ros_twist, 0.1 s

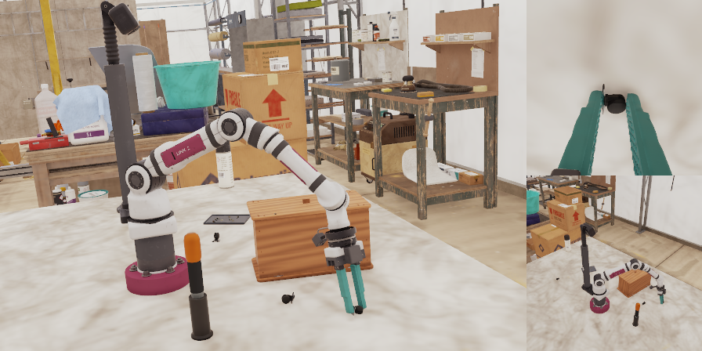R 403 -373 18, 6 -25 -97, 96 27 0, 24. Camera -60 -1504 608, 23 95 -22, 96 -25 -8

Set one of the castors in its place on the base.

twist: {linear: {x: -0.011, y: 0.005, z: 0.055}, angular: {x: 0.00, y: 0.01, z: 0.09}}
gripper: {position: 0.000}
